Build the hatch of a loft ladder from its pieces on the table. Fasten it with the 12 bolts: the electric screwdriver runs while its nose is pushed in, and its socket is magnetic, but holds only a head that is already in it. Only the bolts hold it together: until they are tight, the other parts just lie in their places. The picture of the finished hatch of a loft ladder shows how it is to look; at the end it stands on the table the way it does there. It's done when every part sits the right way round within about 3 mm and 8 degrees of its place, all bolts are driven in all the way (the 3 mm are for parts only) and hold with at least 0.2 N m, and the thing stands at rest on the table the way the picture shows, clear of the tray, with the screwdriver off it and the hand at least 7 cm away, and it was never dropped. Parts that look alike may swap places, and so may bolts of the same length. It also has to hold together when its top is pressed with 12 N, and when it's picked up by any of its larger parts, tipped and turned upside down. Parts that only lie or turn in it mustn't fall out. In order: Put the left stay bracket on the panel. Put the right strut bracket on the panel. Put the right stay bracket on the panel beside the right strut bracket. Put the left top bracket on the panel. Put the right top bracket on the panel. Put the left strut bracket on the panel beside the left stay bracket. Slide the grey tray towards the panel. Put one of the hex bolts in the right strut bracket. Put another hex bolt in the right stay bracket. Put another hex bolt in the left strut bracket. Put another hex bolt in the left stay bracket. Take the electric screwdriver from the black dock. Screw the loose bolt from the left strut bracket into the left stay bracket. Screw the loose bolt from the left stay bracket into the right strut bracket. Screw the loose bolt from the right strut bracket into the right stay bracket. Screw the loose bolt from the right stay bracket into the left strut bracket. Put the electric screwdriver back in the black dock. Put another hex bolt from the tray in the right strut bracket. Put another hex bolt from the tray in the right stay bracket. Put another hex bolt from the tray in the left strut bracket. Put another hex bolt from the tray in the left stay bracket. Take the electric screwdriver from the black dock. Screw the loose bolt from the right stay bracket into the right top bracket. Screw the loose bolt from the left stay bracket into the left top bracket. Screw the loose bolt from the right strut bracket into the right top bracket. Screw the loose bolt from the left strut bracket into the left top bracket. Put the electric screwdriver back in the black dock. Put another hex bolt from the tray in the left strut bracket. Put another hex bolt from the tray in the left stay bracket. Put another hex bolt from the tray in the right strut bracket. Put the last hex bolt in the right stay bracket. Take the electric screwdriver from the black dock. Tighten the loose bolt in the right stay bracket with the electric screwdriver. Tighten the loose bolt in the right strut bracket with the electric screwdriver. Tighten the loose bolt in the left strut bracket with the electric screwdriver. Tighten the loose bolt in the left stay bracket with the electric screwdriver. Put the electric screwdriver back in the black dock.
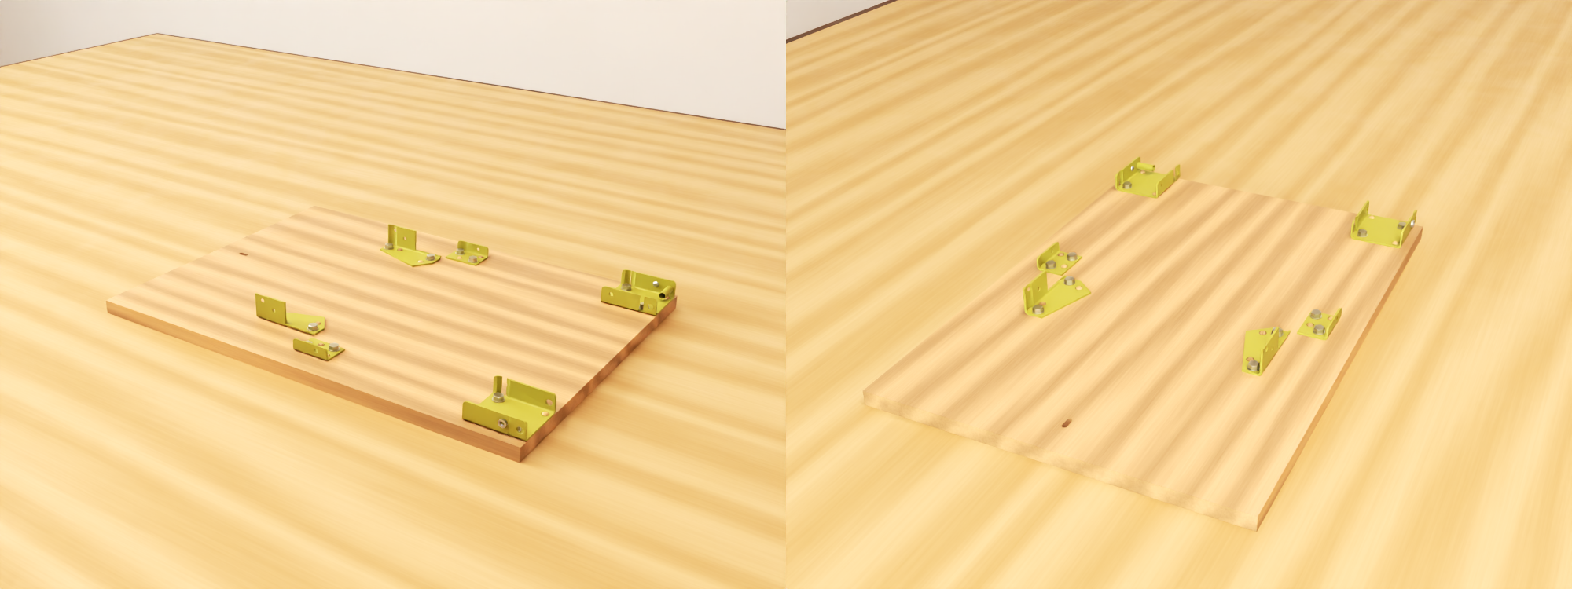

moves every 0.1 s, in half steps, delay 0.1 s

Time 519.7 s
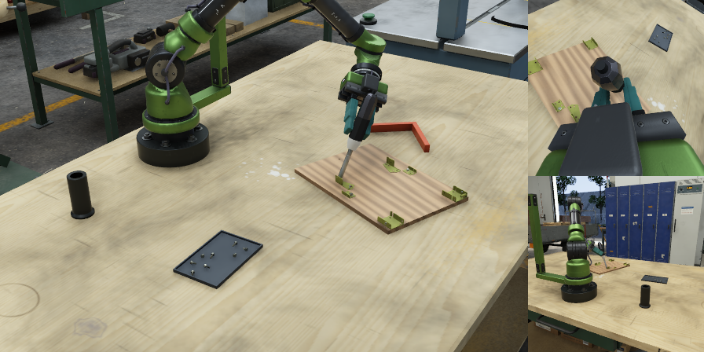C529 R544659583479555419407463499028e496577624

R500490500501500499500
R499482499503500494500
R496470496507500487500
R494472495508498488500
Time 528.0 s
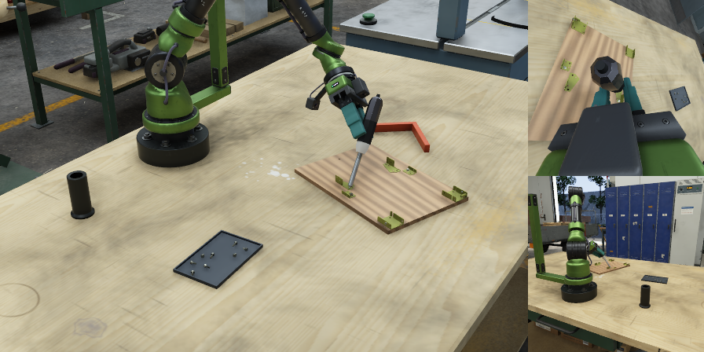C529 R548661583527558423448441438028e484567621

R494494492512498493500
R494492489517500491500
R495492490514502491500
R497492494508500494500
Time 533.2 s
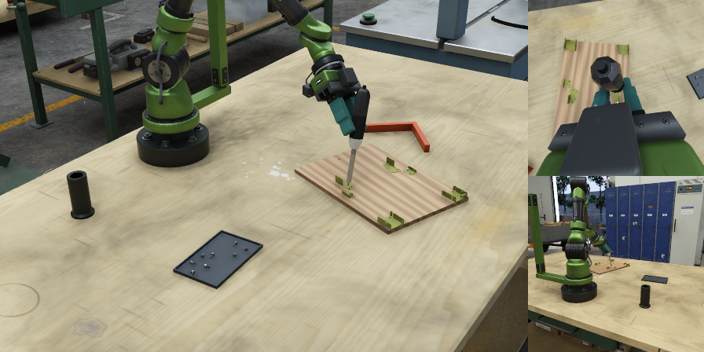C529 R541653572533571438425480437028e466558615

R479500464521516484500
R485500475514510491500
R493500488507506496500
hold
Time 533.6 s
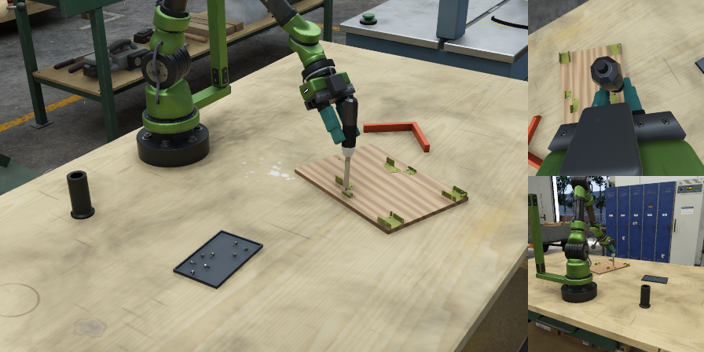C529 R537653564535576445417499444028e461557613

hold
hold
hold
hold
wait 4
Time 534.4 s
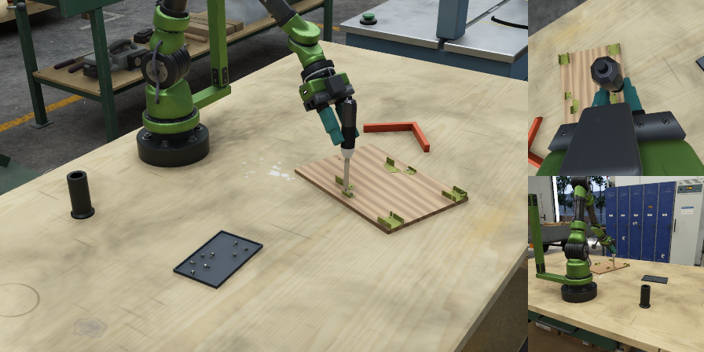C529 R536653564535576445416500445028e461557613

hold
hold
hold
hold
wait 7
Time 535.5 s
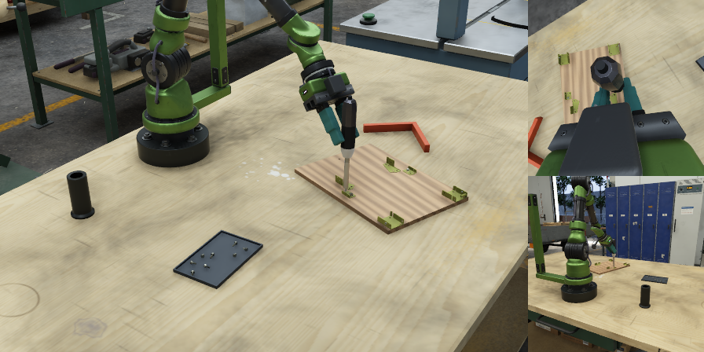C529 R536653564535576445416500445028e461557613

hold
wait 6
R500500500
R500502503
R500504503
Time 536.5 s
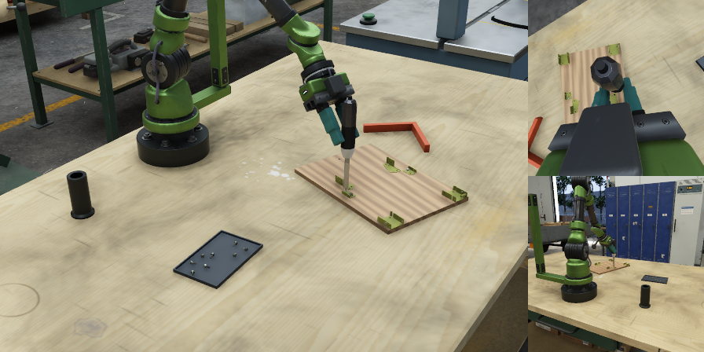C529 R536653564535576445416500445028e461557613

R500504500
R500504500
R500504500
R500504500
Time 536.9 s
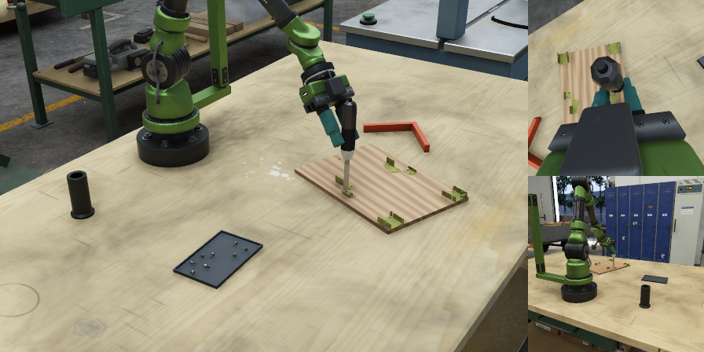C529 R536654564535576445416500445028e462557613

R500502500
R500502500
hold
R500500500
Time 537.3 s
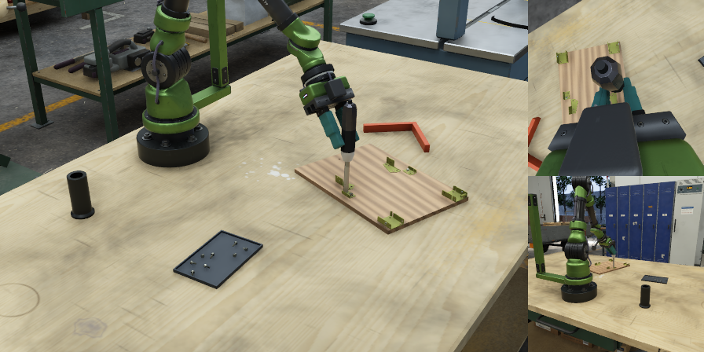C529 R536655564535576445416500445028e463557613

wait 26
R500500500
hold
R500502500
R500502500
R500504500
R500506500
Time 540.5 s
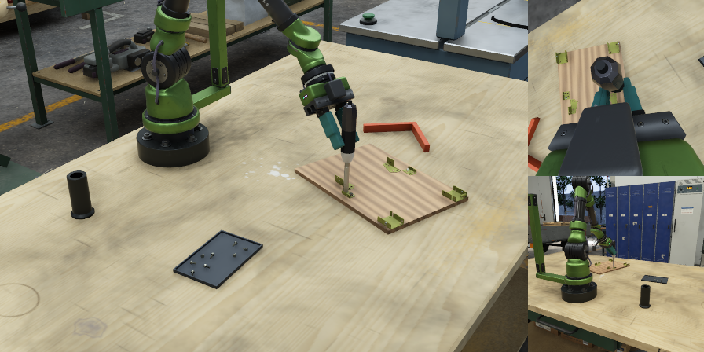C529 R536656564535576445416500446028e463558613

R501508501
hold
hold
R501506499
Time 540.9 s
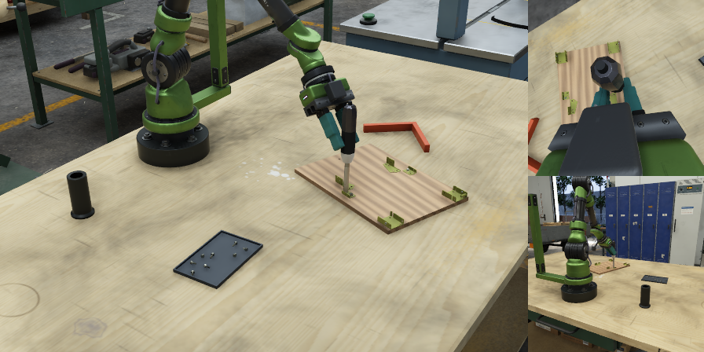C529 R536656564535576445416499446028e464558613

R501508501
hold
hold
R500506503
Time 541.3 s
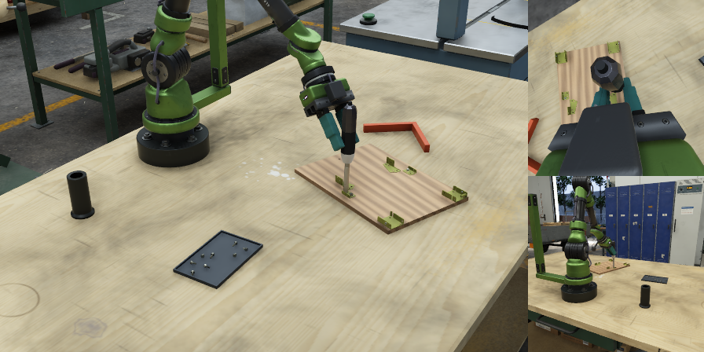C529 R536656564535576445416499446028e464558613

R500508503
R500508500
hold
hold
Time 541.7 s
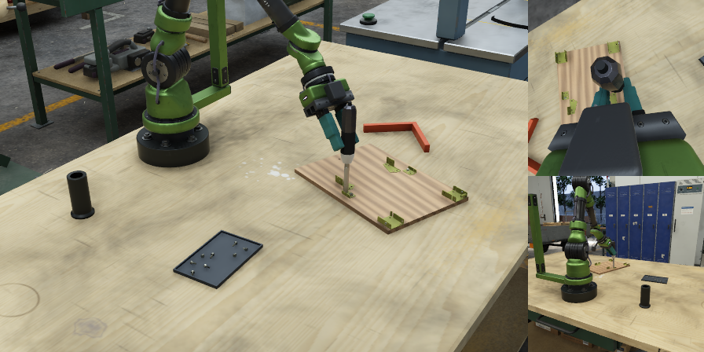C529 R536657564535576445416499446028e464558613

R501508499
hold
R503506500
hold
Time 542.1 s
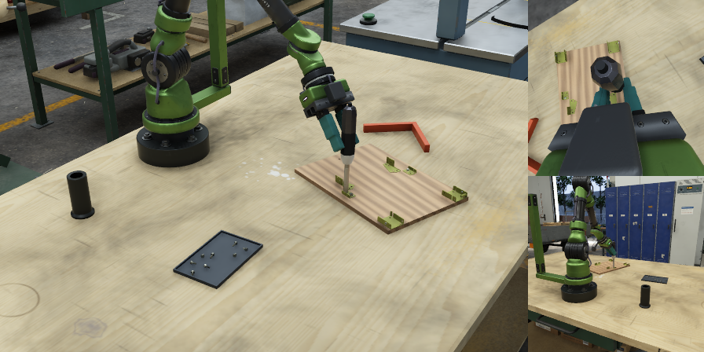C529 R536657564535576445416499446028e464558613

R503506503
R500508503
hold
R499508501
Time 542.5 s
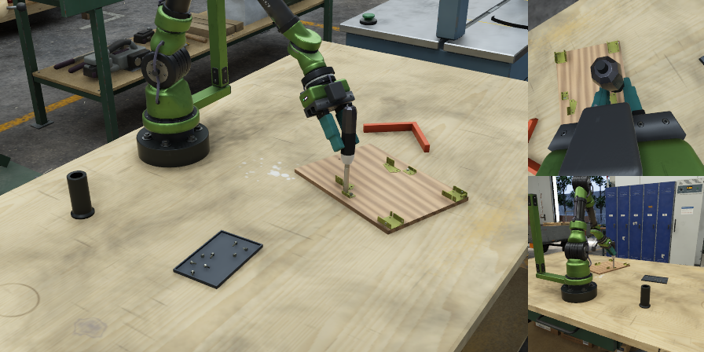C529 R536657564535576445416499446028e464558613

hold
R500508500
hold
R501508499
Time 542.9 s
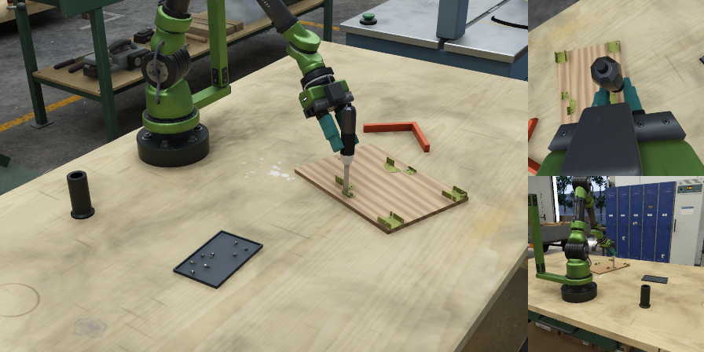C529 R536657564535576445416499446028e464558613

hold
hold
hold
hold
